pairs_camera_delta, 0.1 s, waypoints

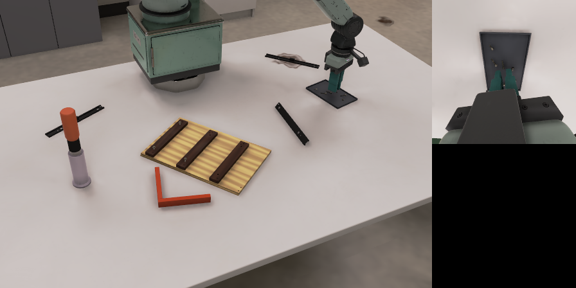R 392 -191 1606, -2 78 63, 68 -45 58, 11. Camera 884, 2 -78 -63

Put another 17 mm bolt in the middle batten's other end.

position x=+2 y=+10 z=+4 rotation rx=+0.0 ry=+1.5 rz=+1.2
